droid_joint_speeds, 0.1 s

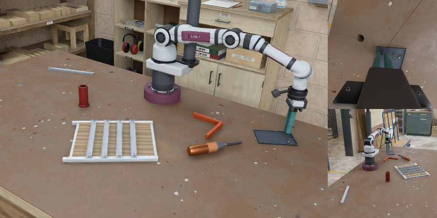R joints -91 75 34 -24 84 -53, -8 571 29, -1 0 -100, 87 49 0, 11. Camera 1260 738 690, -77 -44 -46, -52 85 6

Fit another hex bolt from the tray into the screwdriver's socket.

[0.00, 0.00, 0.08, 0.04, -0.10, 0.04, 0.86]
